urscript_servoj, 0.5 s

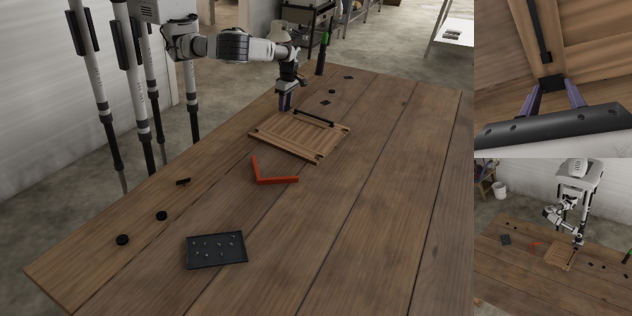R joints 27 105 -102 121 -83 72 95, 593 214 33, 0 0 -100, -7 -100 0, 45. Torso joints 556. Base. Camera 1105 -910 672, -45 66 -60, 83 56 0
servoj([0.4764, 1.8403, -1.7842, 2.1175, -1.4455, 1.2511, 1.6639])
rq_move(150)
set_torso([0.556])
set_base([0.000, 0.000, 0.0000])

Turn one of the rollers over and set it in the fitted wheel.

servoj([0.4733, 1.8340, -1.7953, 2.1147, -1.4559, 1.2454, 1.6651])
rq_move(165)
